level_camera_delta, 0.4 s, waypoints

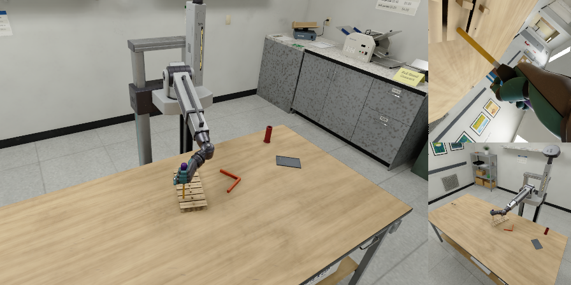R -142 887 1031, -96 11 -26, 27 22 -94, 0, tips 36 65 102, 19 32 74, 5 29 74, -8 26 68, -20 27 67. Base. Camera 1815, 4 55 84, 100 -6 0

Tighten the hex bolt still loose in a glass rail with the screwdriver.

R500504500501500500500t498502499i500500495m500500500r500500496l501500485 B500501500
